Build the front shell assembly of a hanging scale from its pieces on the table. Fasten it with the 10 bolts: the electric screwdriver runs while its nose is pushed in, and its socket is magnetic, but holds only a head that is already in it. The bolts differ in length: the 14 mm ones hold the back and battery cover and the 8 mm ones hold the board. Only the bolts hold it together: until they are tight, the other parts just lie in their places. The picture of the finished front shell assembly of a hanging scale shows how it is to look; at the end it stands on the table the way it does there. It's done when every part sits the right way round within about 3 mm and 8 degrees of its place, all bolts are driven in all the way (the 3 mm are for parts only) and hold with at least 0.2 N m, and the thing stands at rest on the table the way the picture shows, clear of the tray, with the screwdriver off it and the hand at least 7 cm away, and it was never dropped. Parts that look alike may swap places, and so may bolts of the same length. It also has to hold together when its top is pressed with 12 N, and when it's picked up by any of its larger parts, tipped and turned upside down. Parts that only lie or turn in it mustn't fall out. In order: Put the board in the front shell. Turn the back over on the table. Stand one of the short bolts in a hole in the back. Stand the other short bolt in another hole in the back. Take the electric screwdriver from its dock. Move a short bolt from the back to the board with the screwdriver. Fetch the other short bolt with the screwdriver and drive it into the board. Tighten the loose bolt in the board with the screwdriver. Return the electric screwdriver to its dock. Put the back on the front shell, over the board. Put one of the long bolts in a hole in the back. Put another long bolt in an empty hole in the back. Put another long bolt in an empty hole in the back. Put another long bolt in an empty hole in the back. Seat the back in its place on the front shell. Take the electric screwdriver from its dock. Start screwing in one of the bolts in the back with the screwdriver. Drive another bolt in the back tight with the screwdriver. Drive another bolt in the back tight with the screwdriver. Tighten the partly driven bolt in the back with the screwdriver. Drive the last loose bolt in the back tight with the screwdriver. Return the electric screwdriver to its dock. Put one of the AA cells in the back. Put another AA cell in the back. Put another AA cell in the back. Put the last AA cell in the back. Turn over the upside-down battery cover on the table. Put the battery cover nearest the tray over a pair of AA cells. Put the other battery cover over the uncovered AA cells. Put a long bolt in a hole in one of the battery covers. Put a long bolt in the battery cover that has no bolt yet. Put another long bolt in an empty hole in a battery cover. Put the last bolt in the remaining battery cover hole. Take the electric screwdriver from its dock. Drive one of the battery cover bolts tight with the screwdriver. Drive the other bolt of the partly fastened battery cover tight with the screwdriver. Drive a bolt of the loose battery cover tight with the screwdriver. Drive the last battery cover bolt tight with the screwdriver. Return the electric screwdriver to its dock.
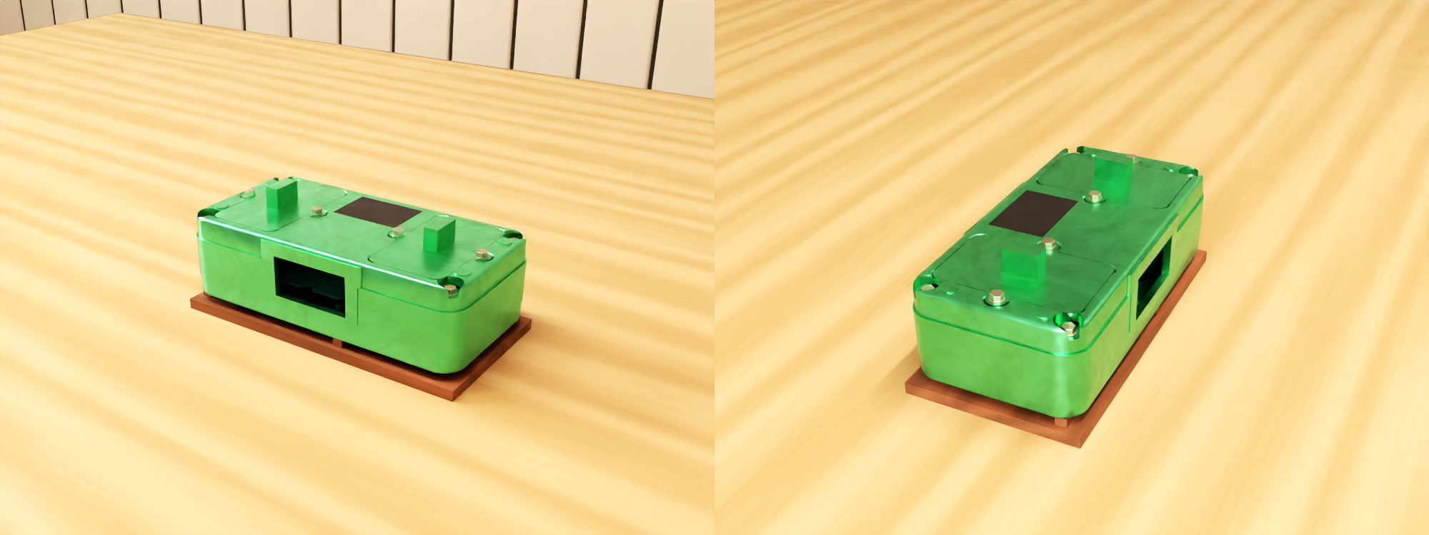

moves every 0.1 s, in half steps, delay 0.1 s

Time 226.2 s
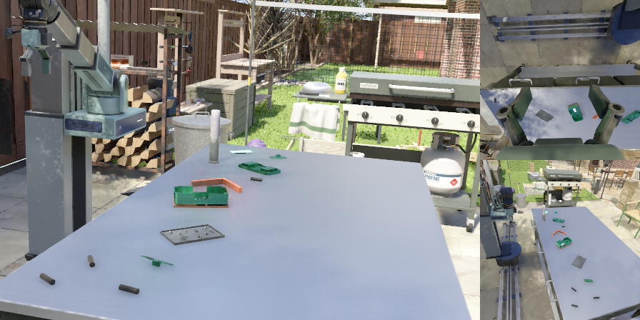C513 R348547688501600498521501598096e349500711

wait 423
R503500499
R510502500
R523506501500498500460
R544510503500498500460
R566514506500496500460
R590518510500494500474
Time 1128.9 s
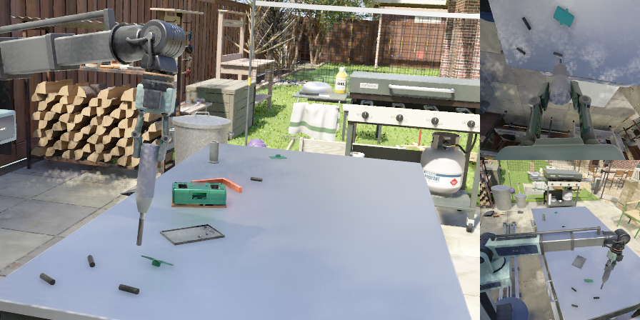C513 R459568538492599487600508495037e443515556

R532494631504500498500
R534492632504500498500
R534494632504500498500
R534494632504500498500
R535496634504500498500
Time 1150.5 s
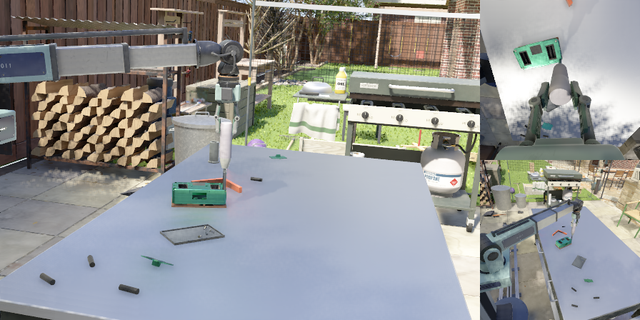C513 R494579681500600500600500494037e470524674

R500498500
R500502500
R500504500
R499506502
hold
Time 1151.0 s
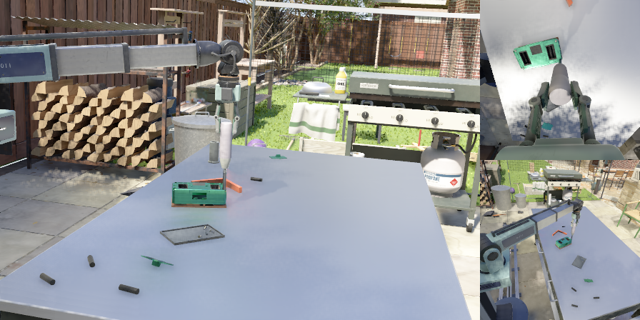C513 R494579681500600500600500494037e470524674

R499506502
R499506502
hold
R499508502
hold
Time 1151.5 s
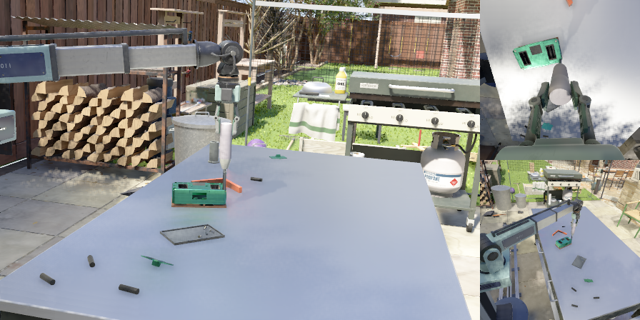C513 R493579681501600500600499494037e470524674

hold
hold
hold
hold
R500508500
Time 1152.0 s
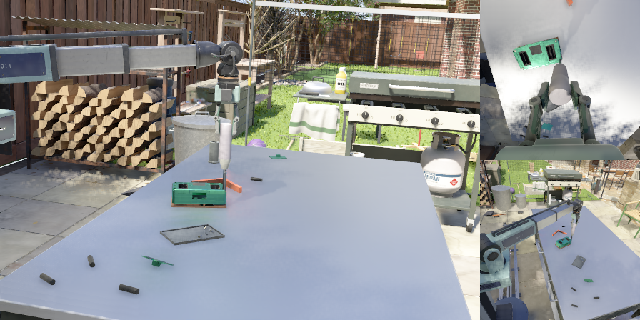C513 R493579681501600500600499494037e470525674

hold
hold
hold
hold
hold
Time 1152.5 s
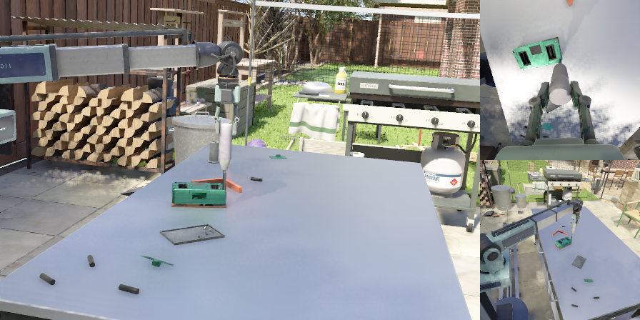C513 R493580681501600500600499494037e470525674

R499506502
R499508502
hold
hold
hold
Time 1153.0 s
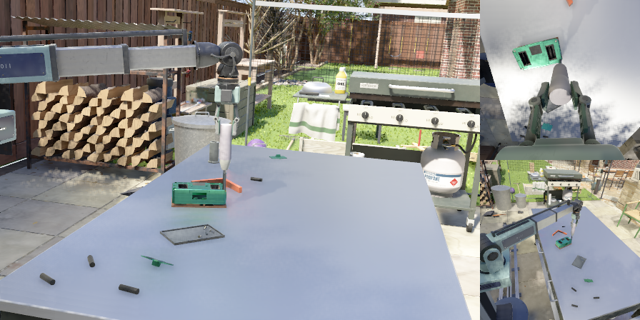C513 R493580681501600500600499494037e470525674

hold
hold
hold
hold
R500508500
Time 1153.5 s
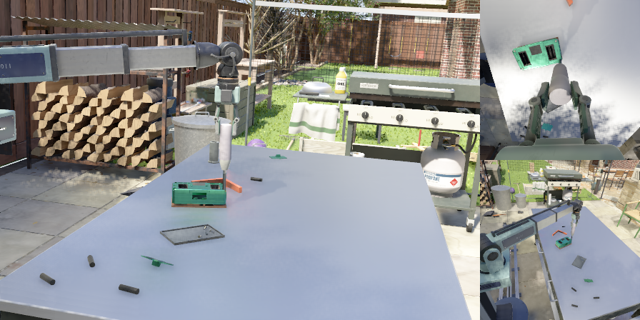C513 R493580681501600500600499494037e470525674

hold
hold
hold
hold
hold
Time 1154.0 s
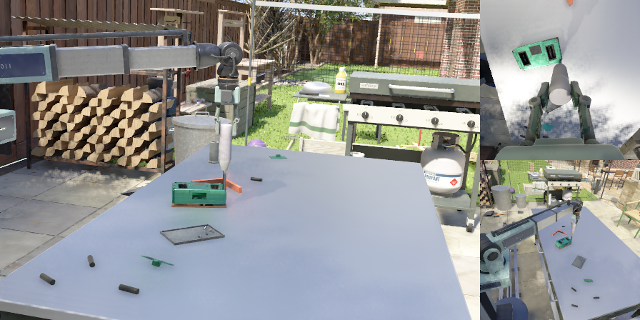C513 R493580681501600500600499494037e470525674

hold
R499508502
hold
hold
hold
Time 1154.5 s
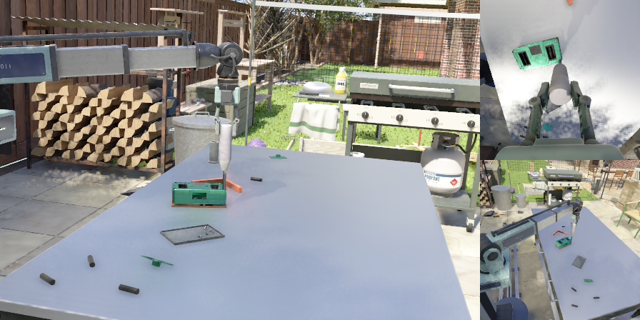C513 R493580681501600500600499494037e470526674

hold
hold
hold
hold
hold
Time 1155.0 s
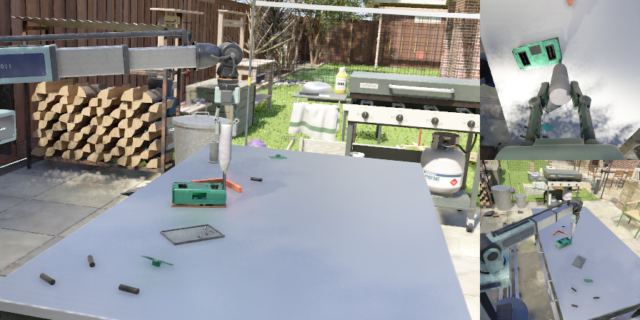C513 R493581681501600500600499494037e470526674

hold
R500504500502502501500
hold
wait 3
R499508502
hold
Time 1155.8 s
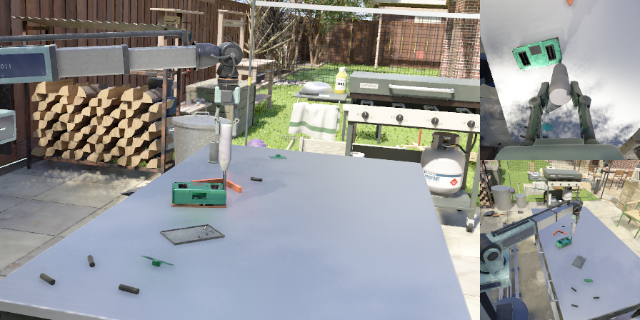C513 R493580681501600500600499494037e470526674

hold
R500506500
hold
hold
hold
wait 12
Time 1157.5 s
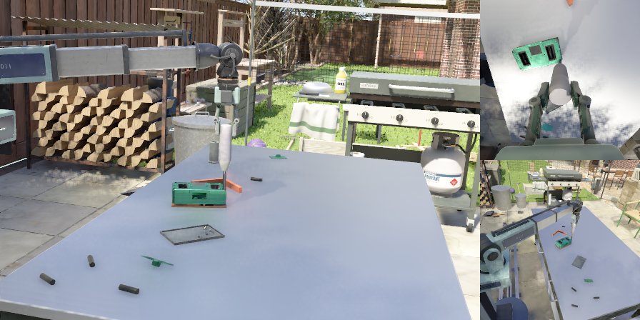C513 R493581681501600500600499494037e470526674

hold
hold
hold
hold
hold
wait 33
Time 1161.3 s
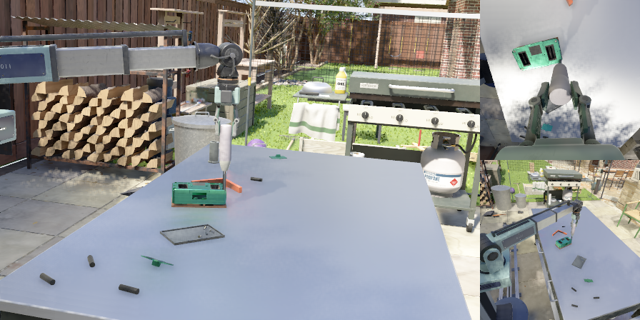C513 R493581681501600500600499494037e470526674

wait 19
R499504502
R505502496504500505500
R514500490509500508500
R525502481513500516500
R535506473519500522500
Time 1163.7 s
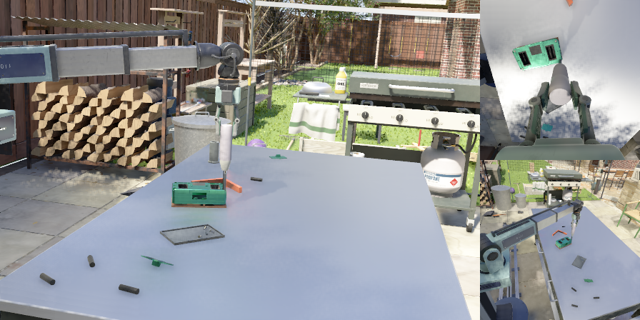C513 R494580680499600501600501494037e471525673

R542510466521500526500
R545512463524500528500
R542514466523500527500
R537516470520500523500
R530514477517500518500
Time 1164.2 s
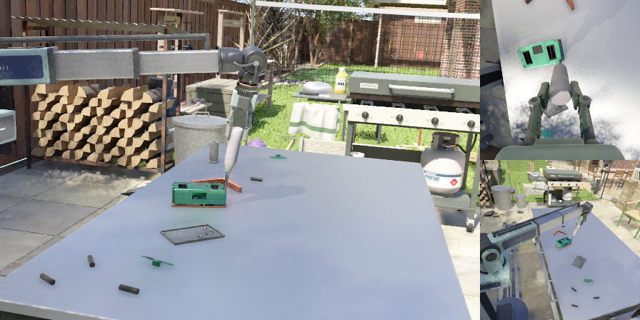C513 R502581674482597516598519496037e489528660

R521510483513500513500
hold
R503500499502500501500
R493494507498502496500
R485490512494502491500
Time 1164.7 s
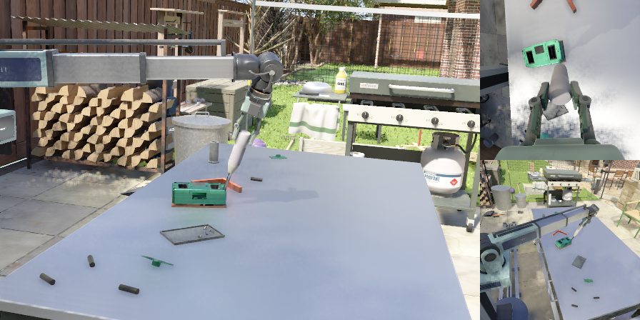C513 R507583670473594522596528498037e498531654

R480486515492502487500
R475484519490500486500
R473480523487500484500
R468476526486500481500
R473480523488500485500
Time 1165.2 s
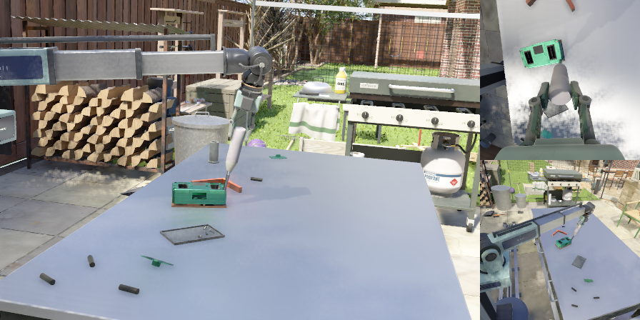C513 R503581674481597516598520496037e489527660

R484486513
hold
hold
hold
hold
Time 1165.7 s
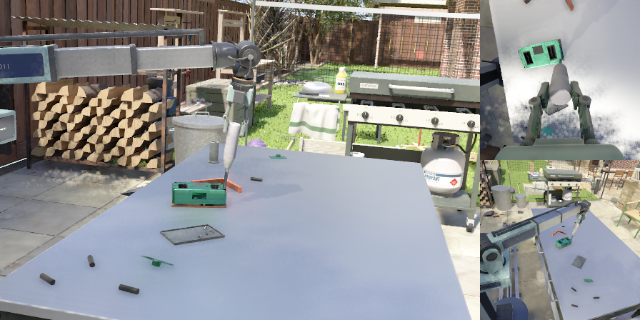C513 R499578676488599511599513495037e482524665

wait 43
R498494499
R499486502
R499474502
R500460500
R500454500
R498456499
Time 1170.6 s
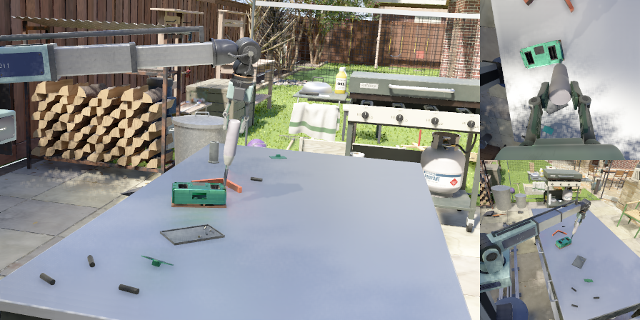C513 R499575677488599511599513495037e482521665

R500464500
R500474500
R500484500
hold
hold
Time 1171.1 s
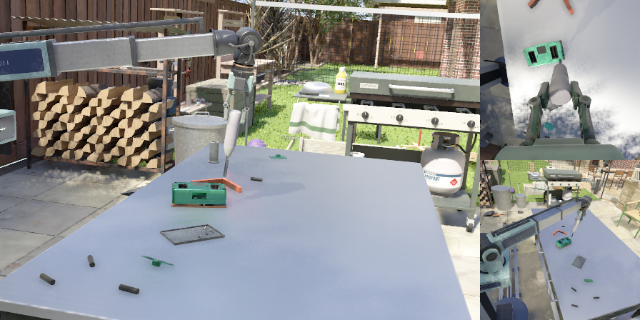C513 R499569677488599511599513495037e483516665

hold
R500496500
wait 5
B500504500
B500515500
B501531500
R499498504498500499500 B501545500
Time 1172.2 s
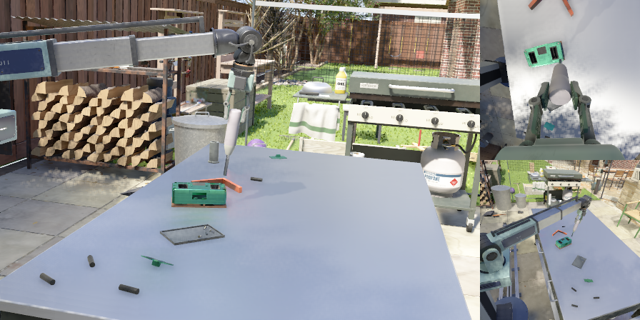C513 R500568678488599511599513495037e483515667

B501554500
B501559500
B501559500
B501555500
B501546500
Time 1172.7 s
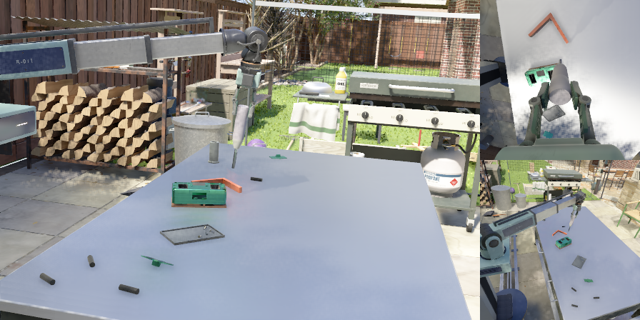C513 R506568706489599510599512495037e489515695

B500533500
B500517500
hold
hold
hold
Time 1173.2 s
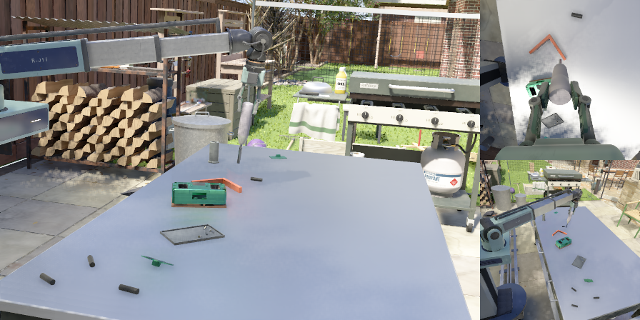C513 R509568721488599510599512495037e492515710

hold
hold
hold
hold
hold
R500498500
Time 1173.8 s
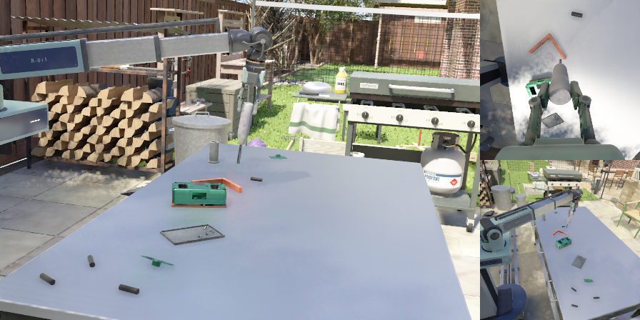C513 R509568720489599510599512495037e492515709

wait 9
R498496506
R495496514
R490494532
R485492550498500499500
R480492573498500496500
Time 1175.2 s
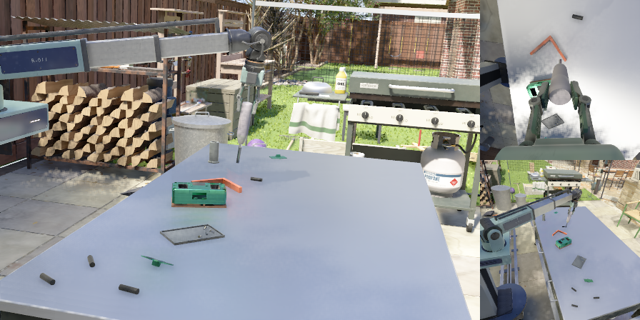C513 R508568724488599510599512495037e491515711

R474490596
R469488614498500496500
R467486625498500496500
R465486631498500496500
R464486632498500496500
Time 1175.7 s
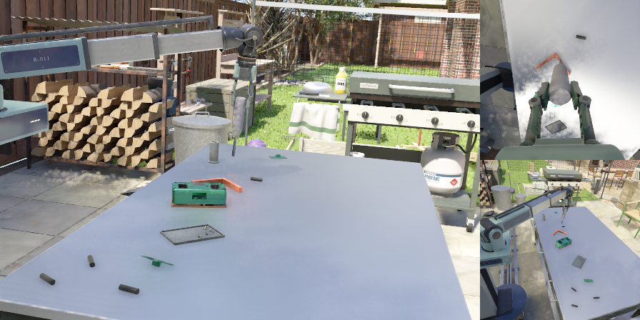C513 R502566745491599508599509494037e485513729

R463486634498500496500
R463488634498500496500
R464488635498500496500
R464488635498500496500
R463488634498500496500
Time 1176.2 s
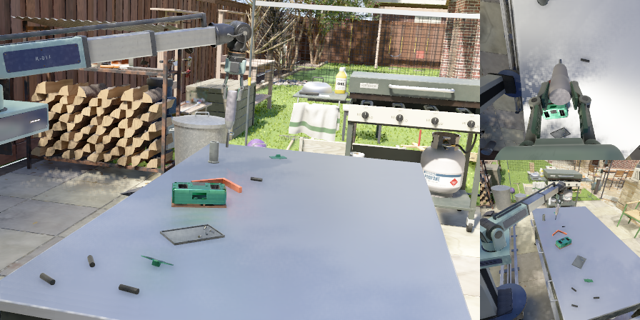C513 R494564773494600506600506494037e477511755

R461488633498498496500
R461490633498498496500
R461490633498500496500
R461492633498500496500
R461492633498500496500
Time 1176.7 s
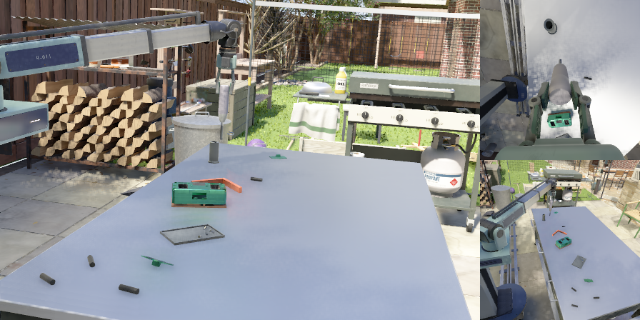C513 R486562801497600504600503495037e469510782

R464496628498500496500
R469500621498500496500
R474506603
R478512582498500499500
R484524552498500499500
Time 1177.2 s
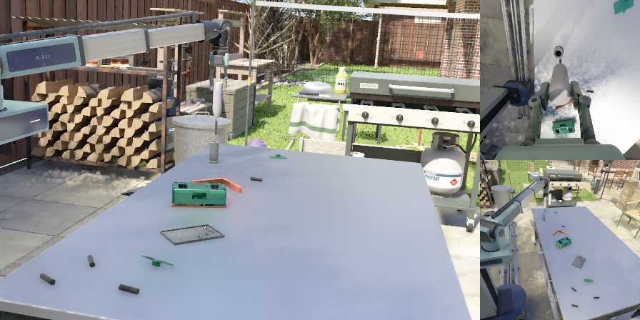C513 R479563827499600502600501495037e462509807

R490538529
R495550511
R498560503
R499564502
R498566499
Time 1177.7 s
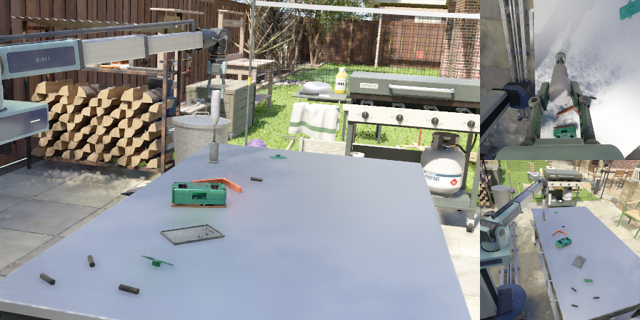C513 R477573832500600501600500495037e460517814

R498562499
R498558499
R498546499
R500536500
R500524500
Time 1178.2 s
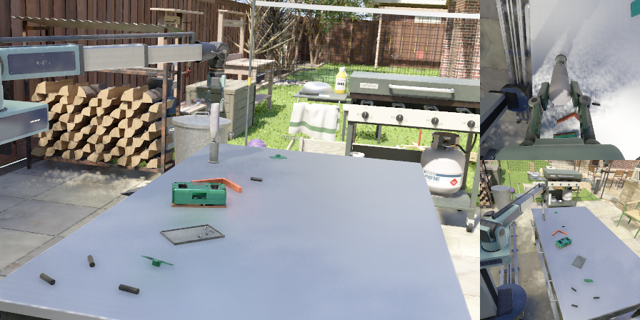C513 R477586832500600501600500495037e460529813

R500512500
R500504500
hold
hold
hold
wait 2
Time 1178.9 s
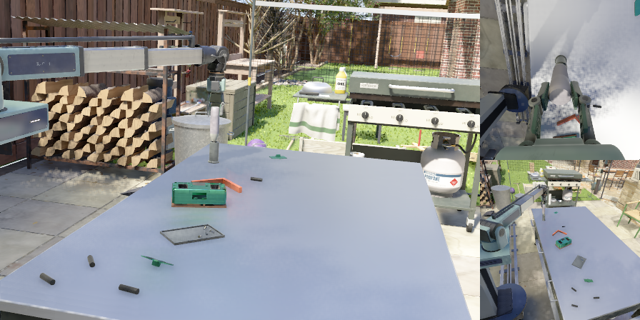C513 R477588832500600501600500495037e460532814

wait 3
R498498499
R498500499
R500502500
R500504500
R500504500
R500506500
R500498500
hold
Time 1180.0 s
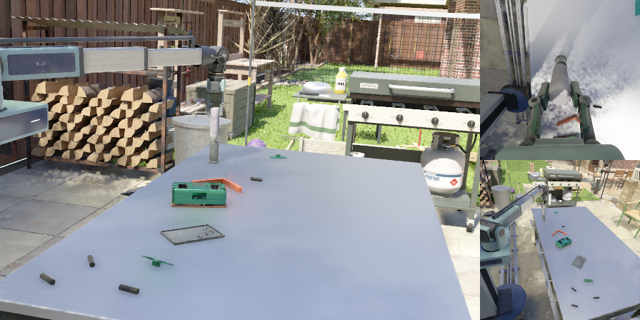C513 R477589832500600502600500495037e460533813

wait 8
R500500500500500500519
hold
hold
hold
hold
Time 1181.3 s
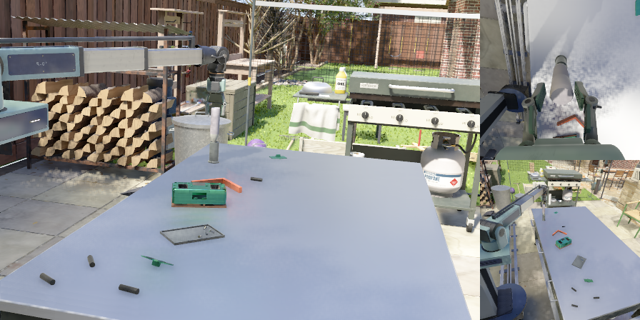C513 R477589832500600501600500495058e460533814

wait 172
R500498500
R500490500
R500478500
R500460500
R500446500
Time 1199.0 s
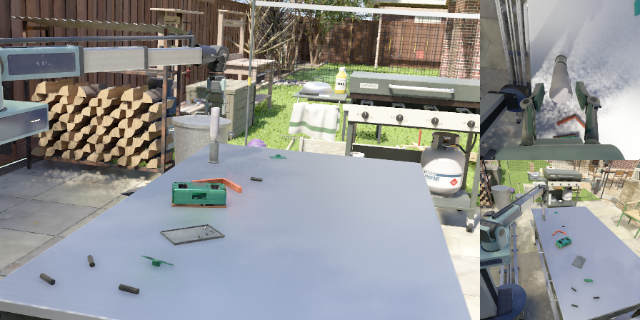C513 R477588832500600501600500495056e460532814

R501442496
R502452489
R507472478498502499500
R512492465498504499500
R518512449500508500500
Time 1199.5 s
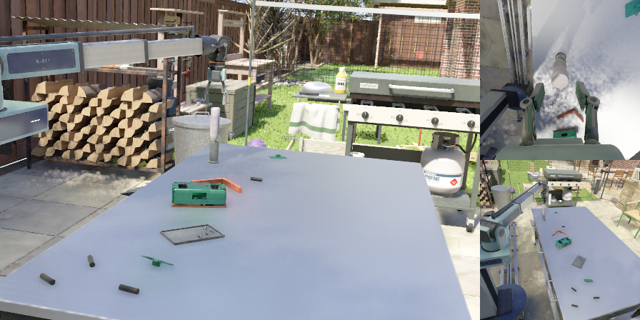C513 R478578830500600501600500495056e460523812

R524530432500510500500
R530548419500512500500
R534560407500512500500
R537570399500512500500
R537574395500512500500
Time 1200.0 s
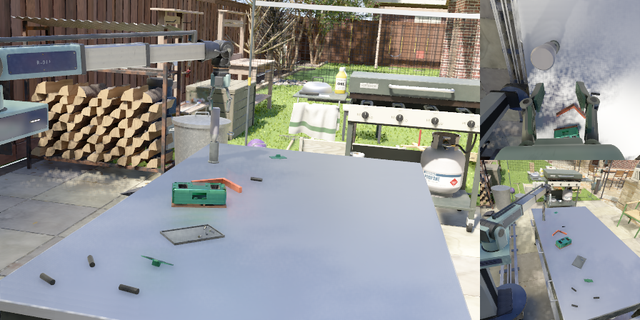C513 R483584816500600501599500487056e464528800

R536574394498514499500
R536576394499514497500
R536578396498514499500
R537580399500512500500
R534582403500512500500
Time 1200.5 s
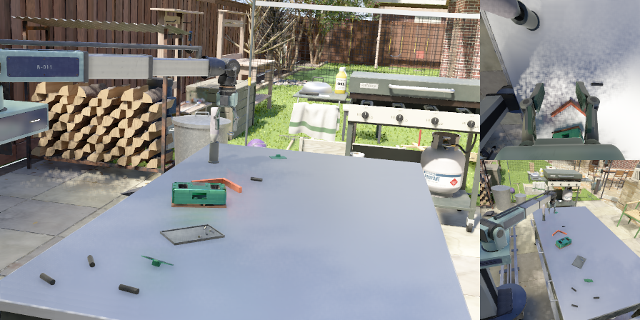C513 R491600794501600501598499478056e470543780

R532580410500510500500
R525576423498510499500
R519568443
R511558462498506499500
R507548478
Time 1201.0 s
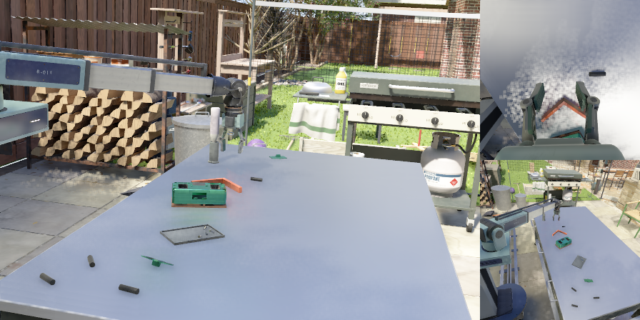C513 R497616777501600501596499471056e476557764

R505538489
R503528495
R501518498
R500512500
hold
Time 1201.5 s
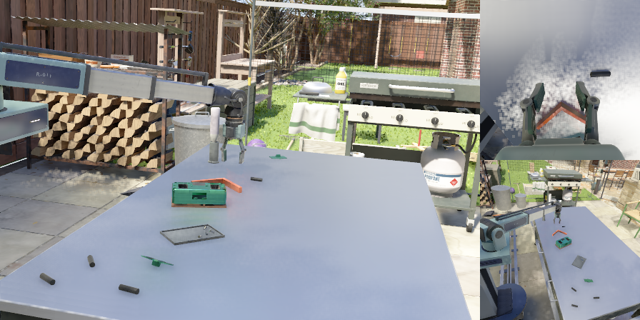C513 R498624774501600500595499469056e476564762

hold
hold
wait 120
R503500499
R509502497
R519502493
